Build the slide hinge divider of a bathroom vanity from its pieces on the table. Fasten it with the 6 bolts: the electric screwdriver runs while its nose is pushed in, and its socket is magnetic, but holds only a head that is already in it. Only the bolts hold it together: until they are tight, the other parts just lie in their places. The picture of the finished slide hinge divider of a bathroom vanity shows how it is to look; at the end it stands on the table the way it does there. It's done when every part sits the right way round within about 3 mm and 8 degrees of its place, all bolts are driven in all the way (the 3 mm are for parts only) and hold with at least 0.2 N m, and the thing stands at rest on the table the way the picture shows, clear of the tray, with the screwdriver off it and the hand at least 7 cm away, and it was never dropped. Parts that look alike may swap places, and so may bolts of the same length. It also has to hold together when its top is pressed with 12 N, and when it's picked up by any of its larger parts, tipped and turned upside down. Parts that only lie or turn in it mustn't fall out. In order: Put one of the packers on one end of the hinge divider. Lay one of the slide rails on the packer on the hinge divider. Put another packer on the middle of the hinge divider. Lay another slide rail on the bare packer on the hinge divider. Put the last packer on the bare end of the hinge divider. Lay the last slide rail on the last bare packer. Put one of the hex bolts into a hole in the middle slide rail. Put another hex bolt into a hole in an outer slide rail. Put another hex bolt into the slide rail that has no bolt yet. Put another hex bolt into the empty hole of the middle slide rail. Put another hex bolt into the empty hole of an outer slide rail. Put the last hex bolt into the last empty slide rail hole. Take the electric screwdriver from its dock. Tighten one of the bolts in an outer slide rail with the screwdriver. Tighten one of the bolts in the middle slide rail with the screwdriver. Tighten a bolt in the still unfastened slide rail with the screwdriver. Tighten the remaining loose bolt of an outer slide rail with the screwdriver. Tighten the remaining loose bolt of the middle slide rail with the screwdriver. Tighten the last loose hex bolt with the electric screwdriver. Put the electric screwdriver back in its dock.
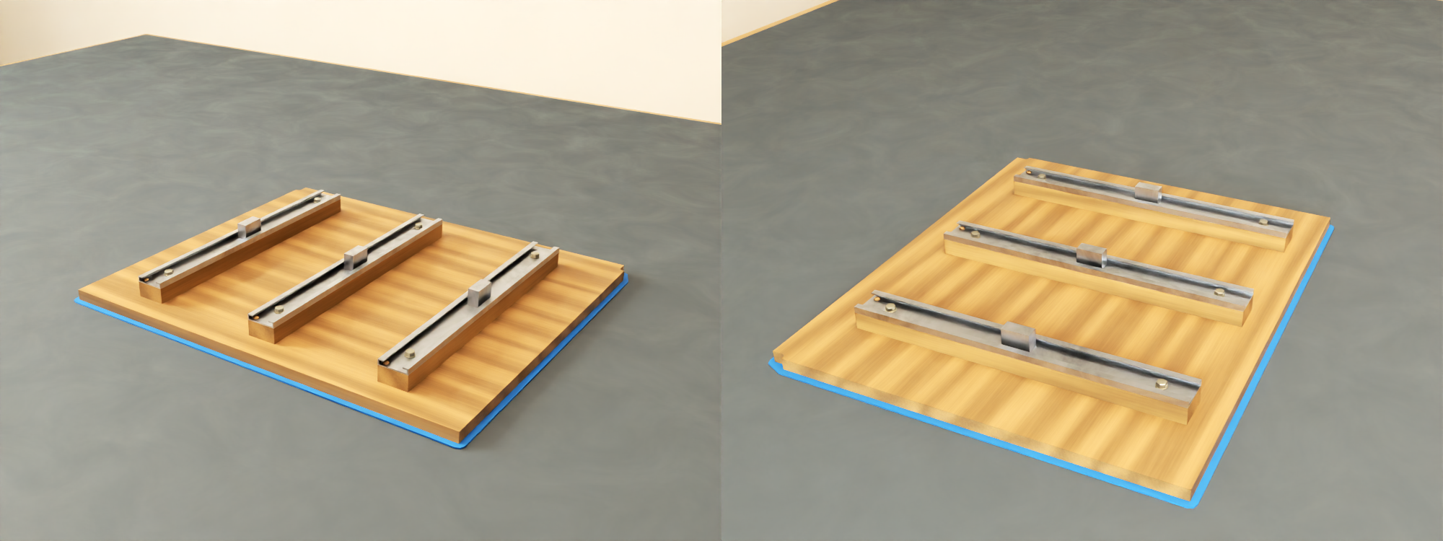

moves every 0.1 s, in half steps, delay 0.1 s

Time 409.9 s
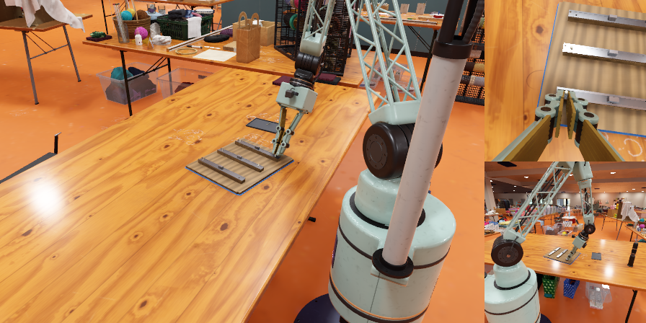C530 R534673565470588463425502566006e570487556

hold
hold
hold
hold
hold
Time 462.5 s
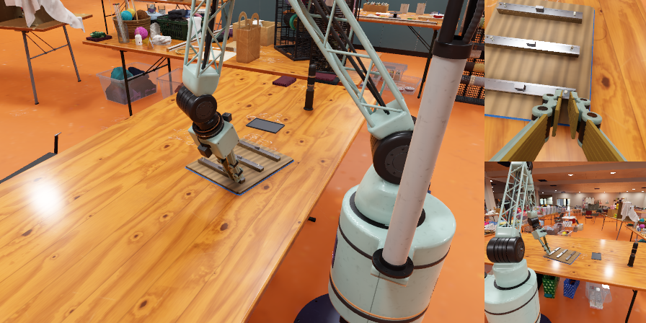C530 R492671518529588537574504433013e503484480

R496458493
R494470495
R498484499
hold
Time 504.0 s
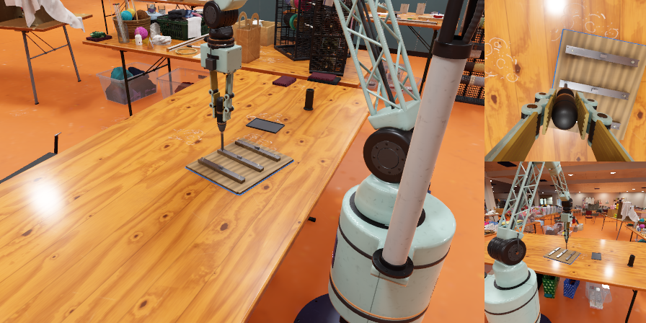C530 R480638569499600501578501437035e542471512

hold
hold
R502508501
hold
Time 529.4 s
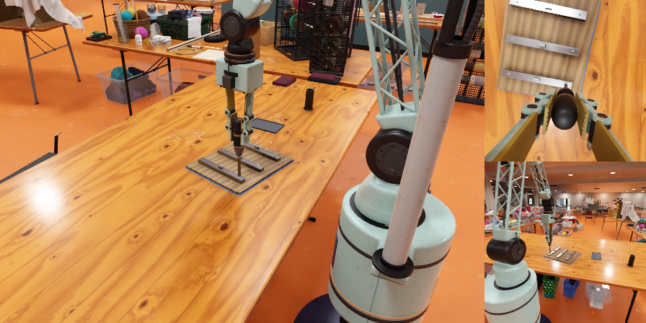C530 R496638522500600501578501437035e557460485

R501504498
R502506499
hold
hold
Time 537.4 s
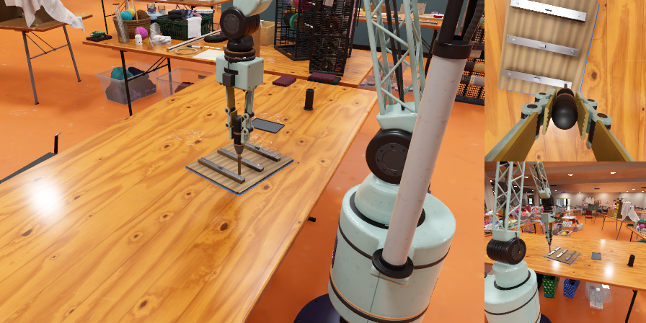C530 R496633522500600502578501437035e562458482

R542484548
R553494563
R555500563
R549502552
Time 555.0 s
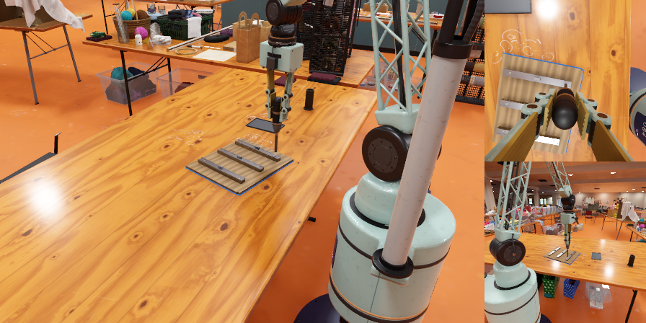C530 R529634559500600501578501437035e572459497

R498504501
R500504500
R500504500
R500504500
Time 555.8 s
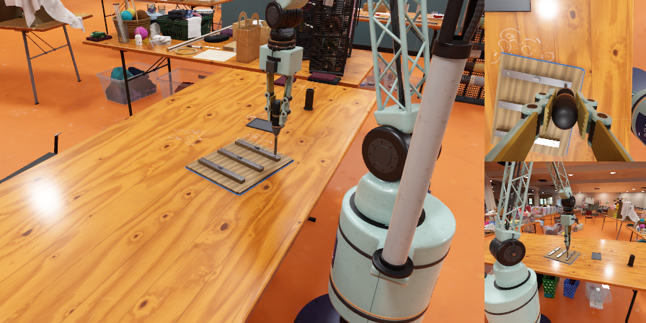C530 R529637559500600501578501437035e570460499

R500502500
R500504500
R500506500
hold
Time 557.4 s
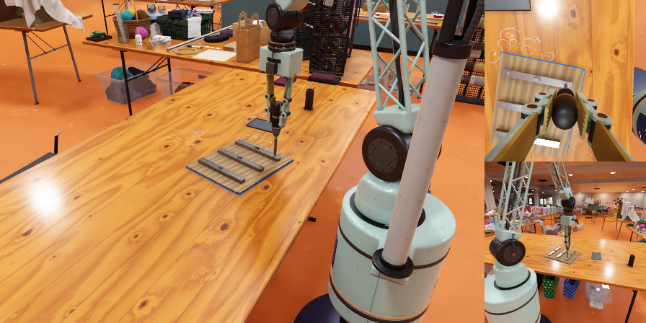C530 R529638559500600501578501437035e570460500

R502506499
hold
R500506500
hold
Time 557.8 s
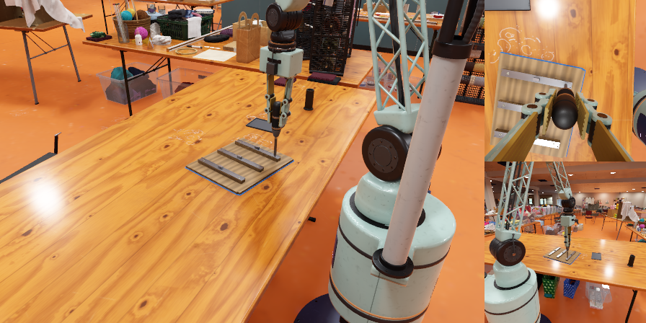C530 R529638559499600502578501437035e570460500

hold
R500506500
hold
R500506500
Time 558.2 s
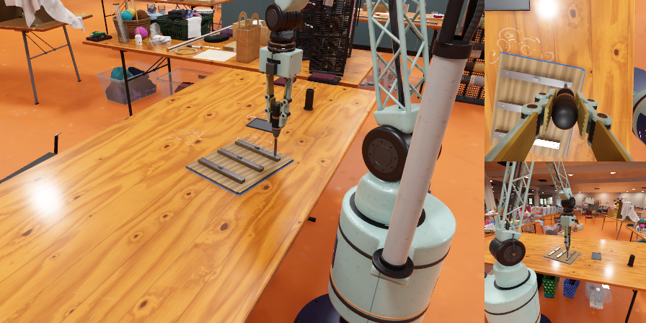C530 R529639559500600501578501437035e569460501

hold
hold
R502506499
R500508500
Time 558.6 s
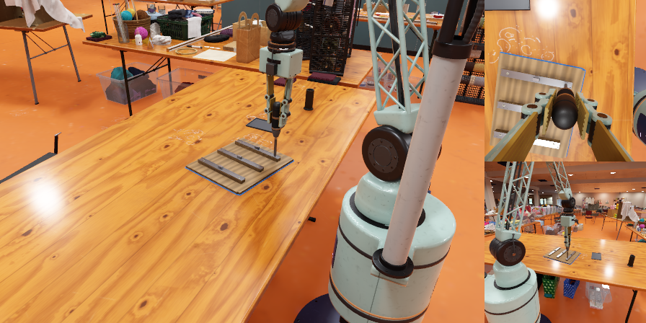C530 R529639559499600501578501437035e569460501

hold
hold
hold
hold
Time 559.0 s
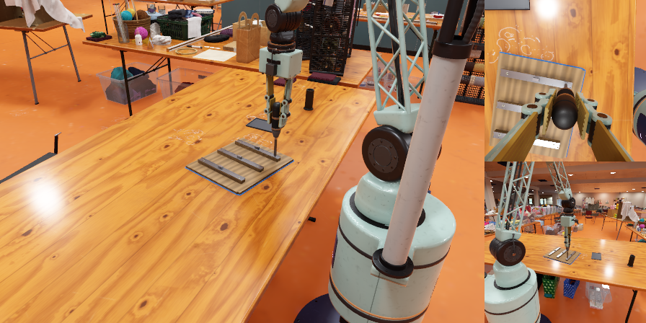C530 R529639559500600501578501437035e569461501

hold
R502506499
hold
R502506499
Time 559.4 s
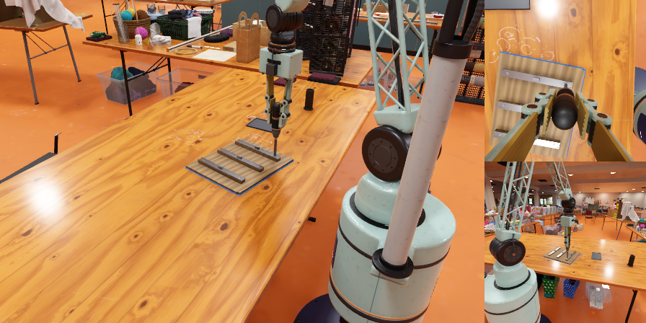C530 R529639559499600501578502437035e569460501

R501508502
hold
R500506500
hold
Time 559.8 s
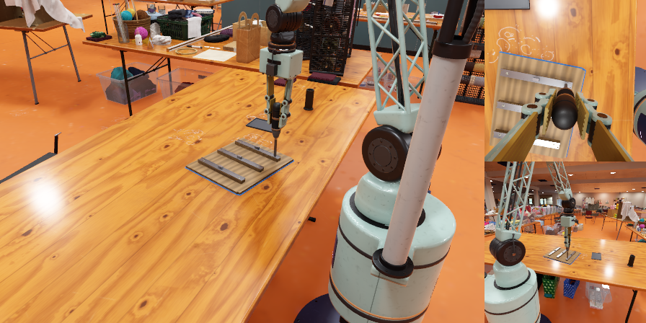C530 R529639559499600501578501437035e569461501

hold
hold
hold
R502508501
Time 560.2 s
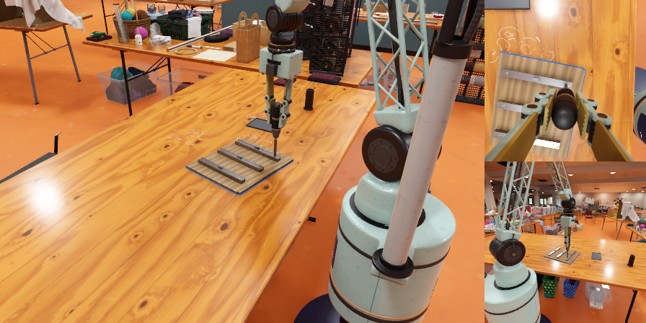C530 R529639559499600501578501437035e569461501

hold
hold
R500506500
hold
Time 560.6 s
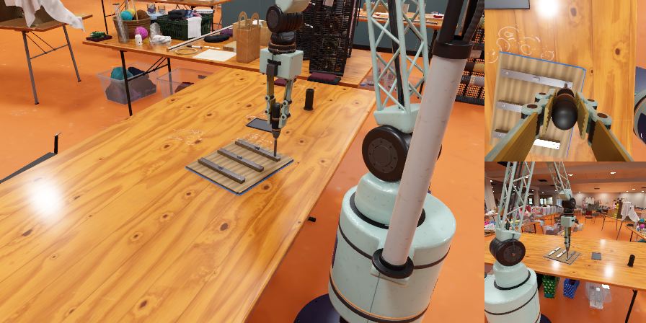C530 R529640559499600501578501437035e569461501

hold
hold
hold
hold
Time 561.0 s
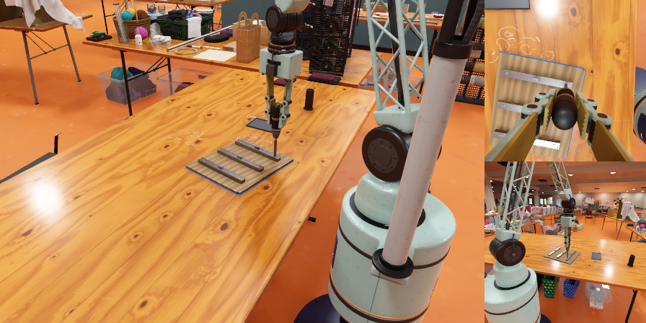C530 R529640559499600501578501437035e569461501

R502506499
hold
hold
R501506502
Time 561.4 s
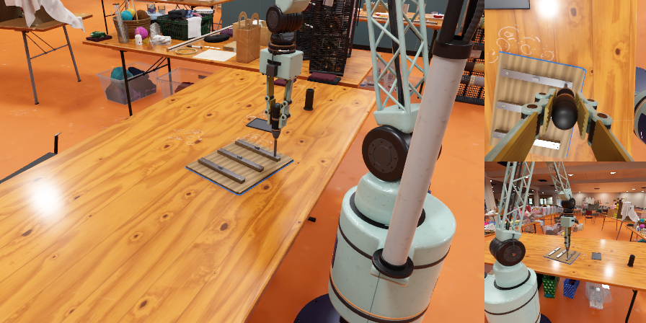C530 R529640559499600501578502437035e569461501

hold
hold
R502506499
hold
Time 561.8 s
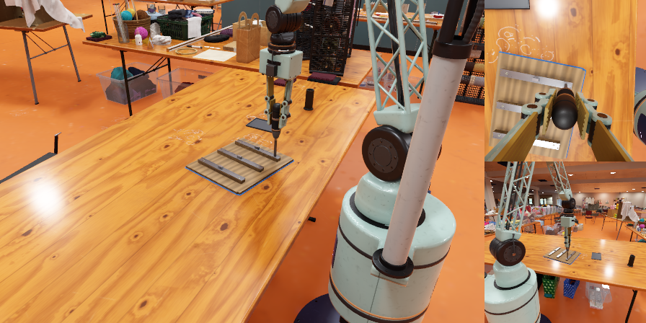C530 R529640559499600501579501438035e569461502

hold
R500506500
hold
hold
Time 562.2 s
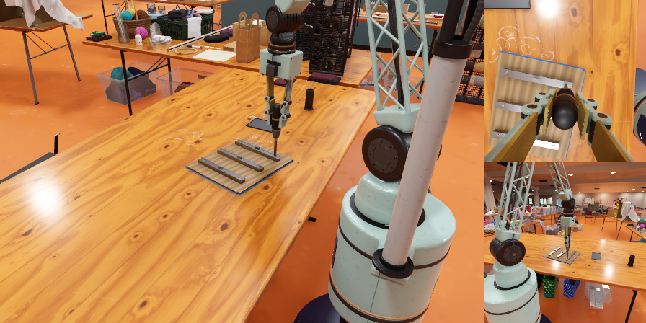C530 R529640559500600501578501438035e569461502

hold
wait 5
R502504499
R502500499
R500494500
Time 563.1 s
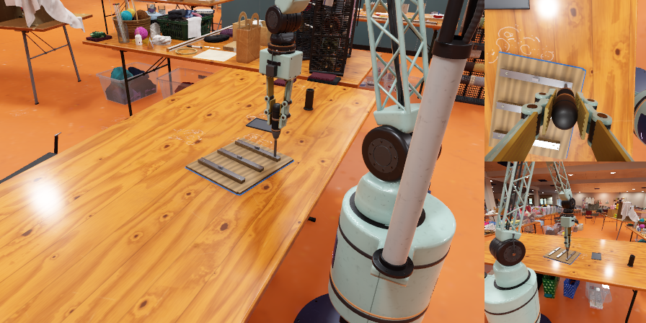C530 R529640559499600501578501437035e569461502

R498486501
R501476502
R505460503
R510456520
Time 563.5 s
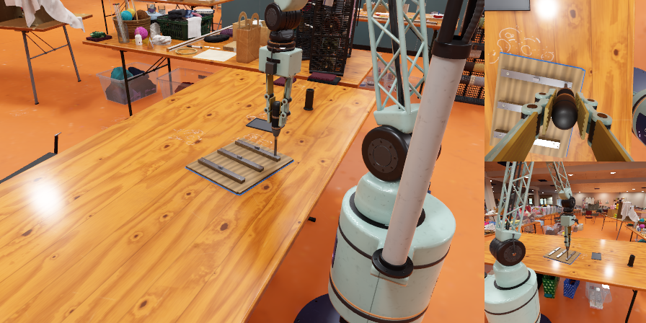C530 R529637559500600501578501437035e570460499

R519458549
R529462575
R535470586
R536478589
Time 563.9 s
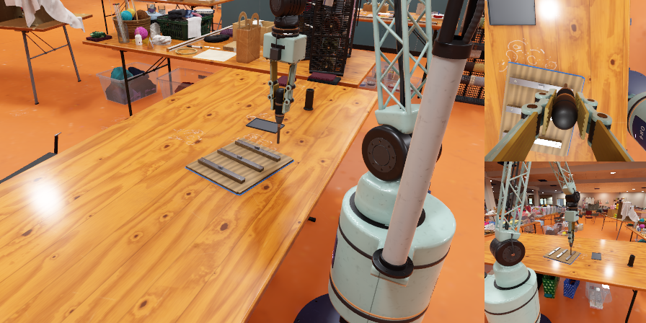C530 R534627571499600500578501438035e575460501

R536482591
R535482594
R534480596
R536478596
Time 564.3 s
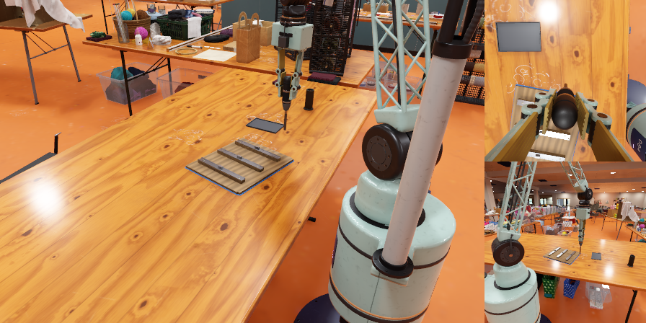C530 R542623591499600500578501437035e577463512

R539480595
R541480594
R540482597
R540484597
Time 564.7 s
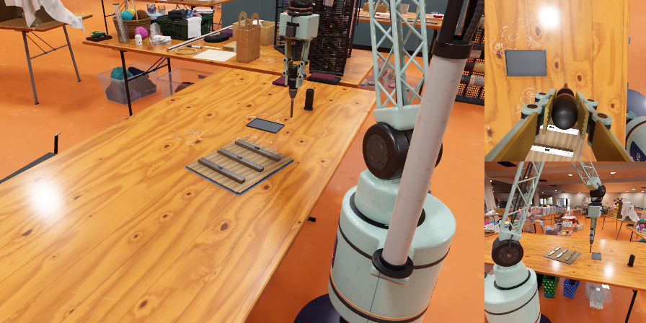C530 R550618612499600500578500437035e579467523

R540486597
R540484597
R538482597
R537484595
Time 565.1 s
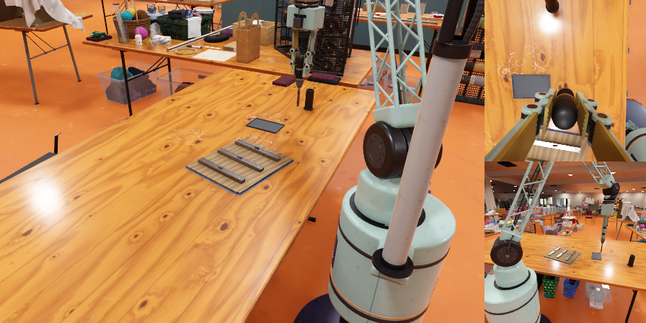C530 R558616631499600500578500437035e581471533

R537486593
R536486591
R537488593
R536490598
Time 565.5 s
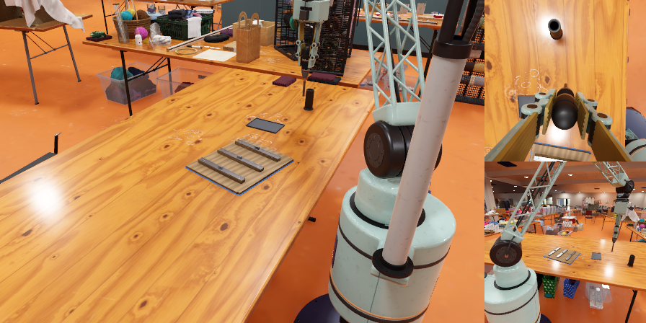C530 R567612654500600500578500437035e584481551

R534490596
R531492593
R529496589
R527502582
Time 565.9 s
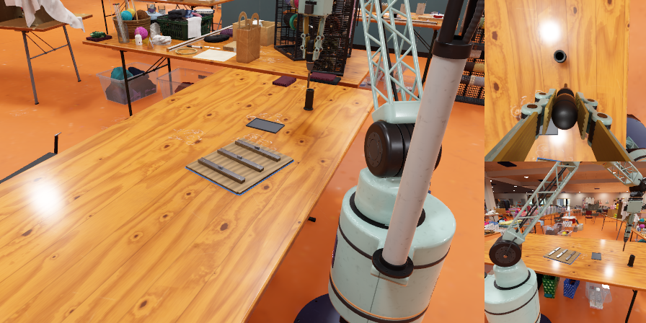C530 R574610672500600499578500437035e586490562

R525502570
R520502552
R512500532
R507498517
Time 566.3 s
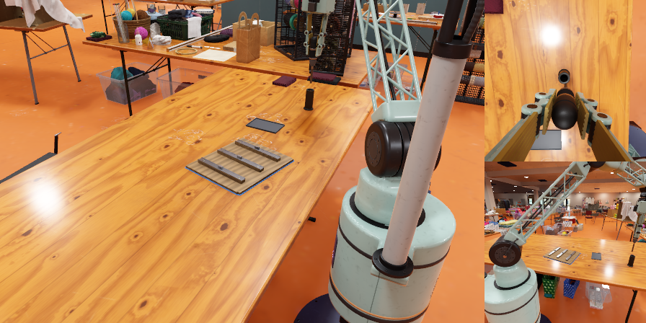C530 R579611687500600500578500437035e589501574

hold
hold
hold
hold
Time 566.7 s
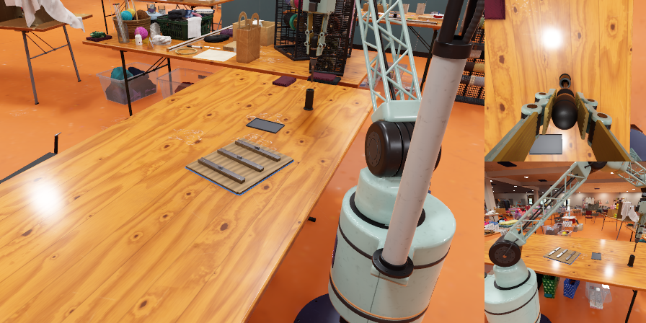C530 R580611689500600502578501437035e589501575

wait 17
R500500500
R499508498
R499518498
R499530498
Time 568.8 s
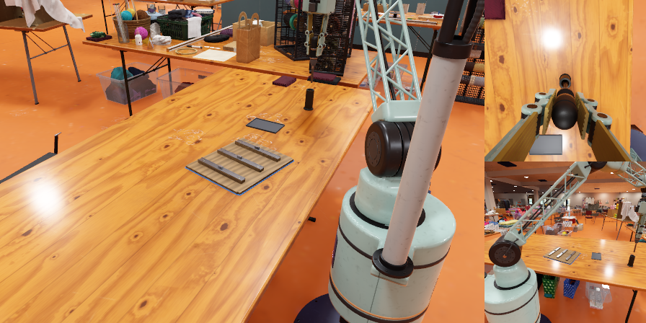C530 R580612689500600502578501437035e589502575

R500542500
R500554500
R501558498
R502554499
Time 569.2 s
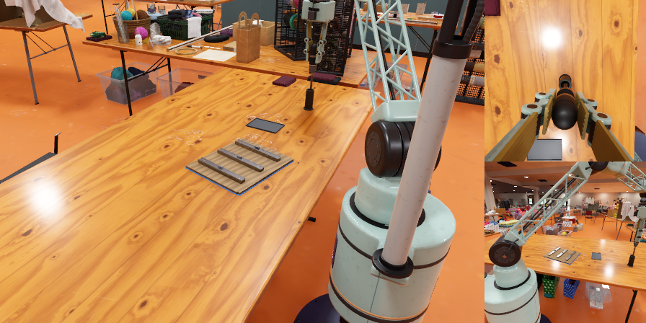C530 R580623689500600501578500437035e589504578

R501544502
R501530502
R501520502
R500512500
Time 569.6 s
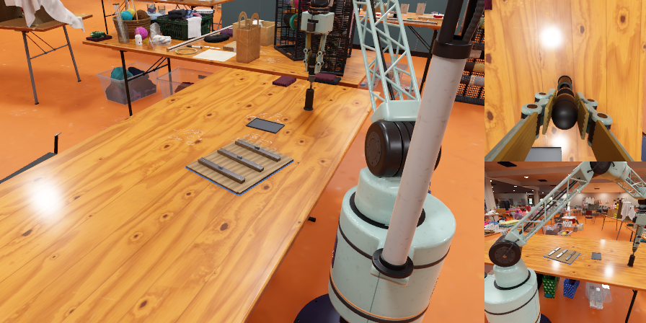C530 R580632690500600501578500437035e588507580

R498512499
R498514499
R498518501
R500522500
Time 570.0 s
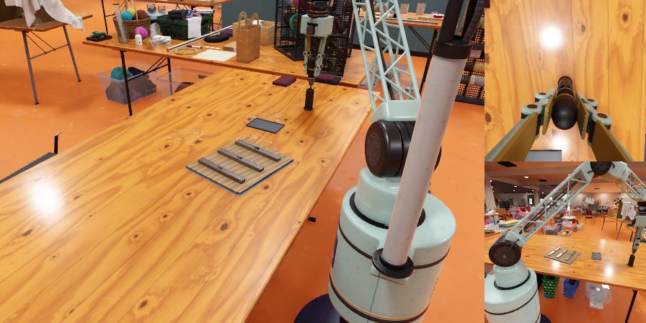C530 R580635689500600502578501437035e588507580

R499522498
R500522500
R500520500
R500516500
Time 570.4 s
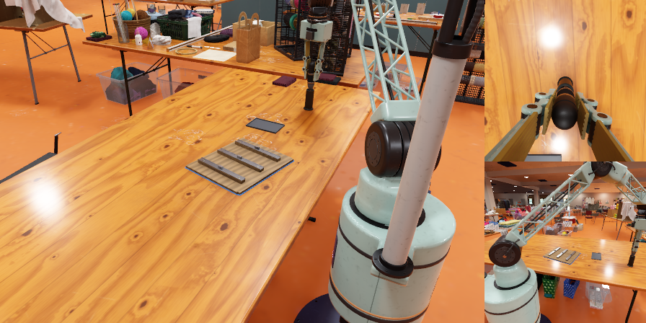C530 R580641689500600501578501437035e588510582

R499510498
R499504498
R499504498
hold
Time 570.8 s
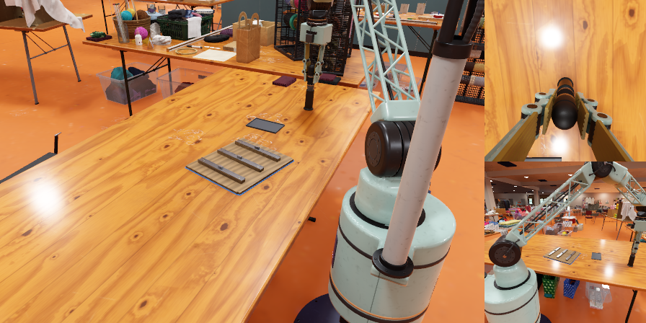C530 R580643689500600502578501437035e588509582

hold
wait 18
R499504498498500501521
R499506498
hold
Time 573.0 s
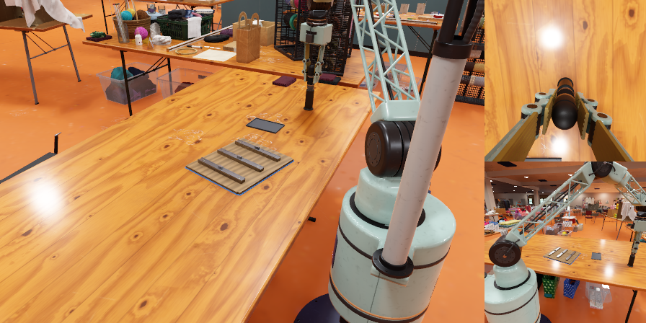C530 R580643689500600502578501437038e588510582

hold
hold
R501494502
R502486501
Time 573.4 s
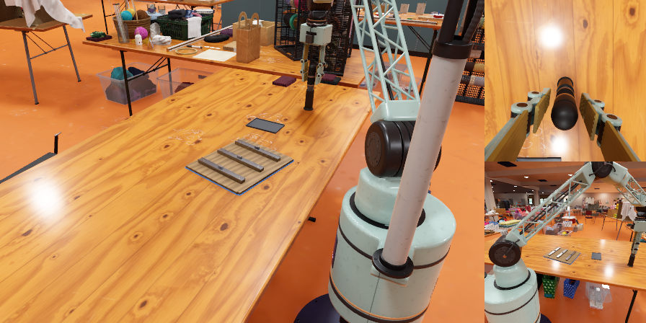C530 R580643689500600501578501437057e588510583

R500466500
R498448499
R498430499
R502420499
